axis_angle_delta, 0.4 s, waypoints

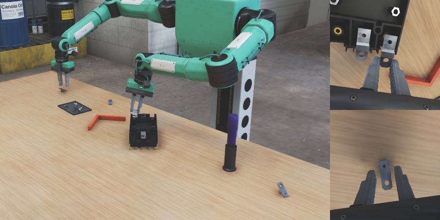R 427 -674 802, 0 0 -100, -35 94 0, 30. L 485 -72 842, 17 -15 -97, 70 -68 23, 17. Camera 1588 1117 1479, -68 -63 -37, -68 73 1

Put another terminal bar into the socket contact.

right position: 0.0 0.1 0.0
left position: 0.0 0.1 -0.2; rotation: 0.69 0.72 0.00 7.7; gripper: 0.0
